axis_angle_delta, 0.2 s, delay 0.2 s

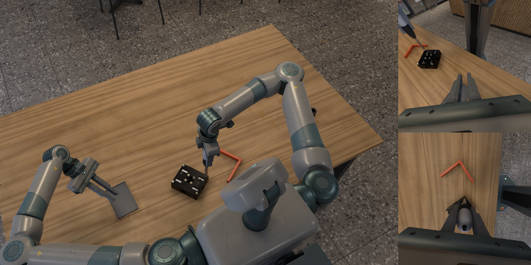R 439 -67 200, 0 0 -100, -99 16 0, 35. L 465 322 182, -49 -47 -73, -71 71 2, 15. Base. Camera -162 278 1403, 50 -26 -83, -45 -90 1

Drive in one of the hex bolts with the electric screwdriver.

right position: -0.1 -0.2 -0.2; rotation: -0.10 0.98 0.17 0.2; gripper: 2.5
left position: 0.0 0.0 0.0; rotation: 0.94 -0.30 -0.14 0.1
base: 0.0 0.0 0.0
